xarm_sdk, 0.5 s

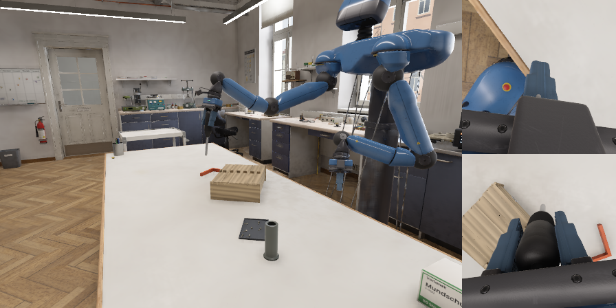R 773 -159 344, 29 12 -95, 51 -86 5, 38. L 264 204 77, 27 39 -88, 81 -58 -1, 0. Base. Camera 994 1173 501, -24 -94 -23, -97 25 -2
right.set_servo_cartesian([772.5, -158.9, 343.7, 177.2, -17.8, 31.8])
right.set_gripper_position(342)
left.set_servo_cartesian([264.1, 203.7, 76.7, -179.3, -28.0, 53.9])
left.set_gripper_position(0)
base.move(0.0, 0.0, 0.0)

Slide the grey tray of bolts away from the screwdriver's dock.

right.set_servo_cartesian([771.2, -157.4, 346.2, 177.1, -17.9, 31.9])
right.set_gripper_position(252)
left.set_servo_cartesian([263.2, 205.0, 76.7, -179.7, -27.7, 54.0])
left.set_gripper_position(4)
base.move(9.1, -24.5, 6.6)
